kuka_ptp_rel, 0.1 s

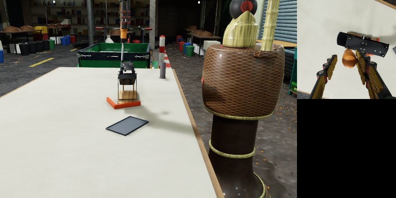R joints 4 23 3 97 0 56 -27, 628 -36 367, 0 0 -100, -40 92 0, 51. Torso joints 286. Base. Camera 455 1289 400, 3 -95 -31, -100 -3 1

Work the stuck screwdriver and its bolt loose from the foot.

GRIP(50.4)
